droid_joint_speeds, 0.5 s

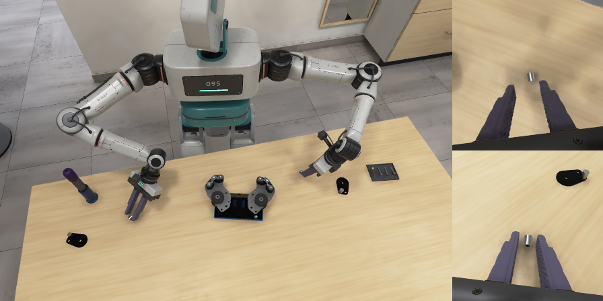R joints 82 52 -116 123 -151 93 -53, 466 -333 24, 52 -48 -71, -68 -74 0, 28. L joints 80 82 -91 109 -76 87 66, 325 366 65, -23 -24 -94, -65 76 -3, 39. Torso joints 305. Base. Camera 892 23 1114, -54 1 -84, 4 100 -1

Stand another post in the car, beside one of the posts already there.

[0.00, 0.00, 0.00, 0.00, 0.00, 0.00, 0.00, 0.78, -0.07, 0.03, -0.04, 0.01, -0.01, -0.09, 0.12, 0.69, 0.000, 0.000, 0.000, 0.000]
